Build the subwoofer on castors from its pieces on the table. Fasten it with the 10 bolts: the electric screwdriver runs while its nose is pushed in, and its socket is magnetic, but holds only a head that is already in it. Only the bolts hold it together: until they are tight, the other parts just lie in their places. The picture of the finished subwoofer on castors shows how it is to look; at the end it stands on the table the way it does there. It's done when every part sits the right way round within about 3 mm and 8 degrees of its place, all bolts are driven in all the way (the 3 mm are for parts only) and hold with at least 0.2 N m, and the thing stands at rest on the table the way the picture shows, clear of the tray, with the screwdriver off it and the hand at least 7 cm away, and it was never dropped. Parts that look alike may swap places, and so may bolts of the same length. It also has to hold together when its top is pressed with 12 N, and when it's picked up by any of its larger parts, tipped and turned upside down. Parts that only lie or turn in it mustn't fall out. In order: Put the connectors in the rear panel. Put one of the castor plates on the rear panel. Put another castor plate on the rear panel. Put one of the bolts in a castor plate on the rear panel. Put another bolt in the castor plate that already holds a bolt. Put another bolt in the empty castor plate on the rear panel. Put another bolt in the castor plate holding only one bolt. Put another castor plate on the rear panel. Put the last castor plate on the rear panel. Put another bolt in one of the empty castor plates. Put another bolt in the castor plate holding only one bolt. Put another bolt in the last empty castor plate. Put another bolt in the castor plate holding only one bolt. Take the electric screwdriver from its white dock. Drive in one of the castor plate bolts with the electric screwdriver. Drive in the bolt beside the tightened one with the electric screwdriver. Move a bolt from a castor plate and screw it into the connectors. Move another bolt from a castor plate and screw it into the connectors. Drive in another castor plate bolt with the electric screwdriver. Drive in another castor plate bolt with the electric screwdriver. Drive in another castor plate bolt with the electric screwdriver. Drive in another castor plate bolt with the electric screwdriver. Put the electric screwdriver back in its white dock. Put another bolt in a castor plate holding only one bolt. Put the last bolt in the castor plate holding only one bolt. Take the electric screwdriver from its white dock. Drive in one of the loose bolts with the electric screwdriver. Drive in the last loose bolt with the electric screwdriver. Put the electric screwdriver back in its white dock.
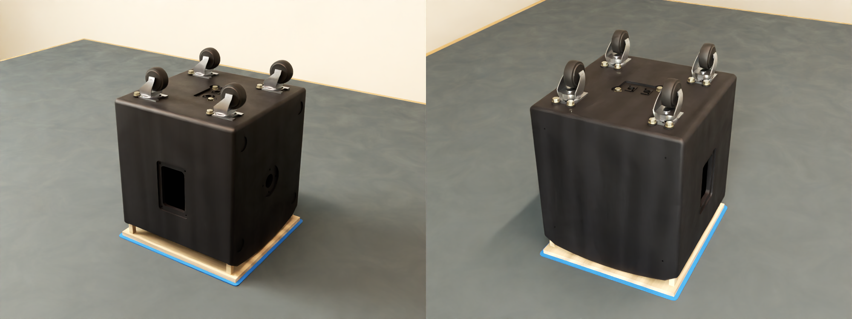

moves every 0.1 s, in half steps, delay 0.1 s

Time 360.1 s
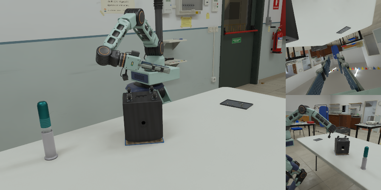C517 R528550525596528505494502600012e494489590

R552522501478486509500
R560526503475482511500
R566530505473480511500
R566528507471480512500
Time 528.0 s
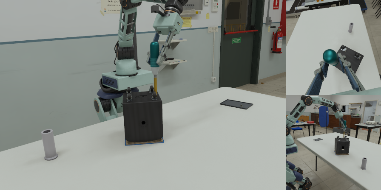C517 R513531479464582455422501563035e490466583

R500504500
hold
hold
hold
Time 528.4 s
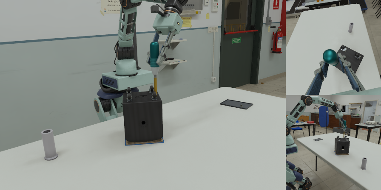C517 R512531479464582455422501563035e490466583

hold
hold
hold
hold
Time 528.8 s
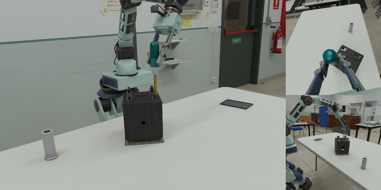C517 R512531479464582455422501563035e490466583

hold
R500502502
R500498506
R502498506
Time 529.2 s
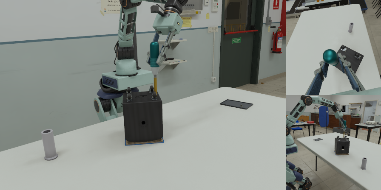C517 R512531480464582454422501563035e489466583

R504498502
R506496498
R506496496
R502498496
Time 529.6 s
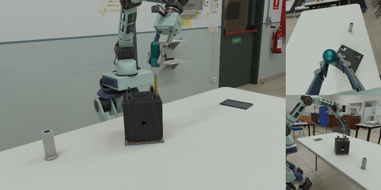C517 R513531480464582455422501563035e490466583

R498498498
R496498500
R494498500
R494498500
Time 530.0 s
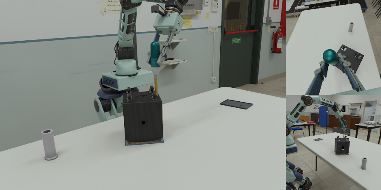C517 R513531479465582455422501563035e489466583

R494498500
hold
R498498504
R502498504
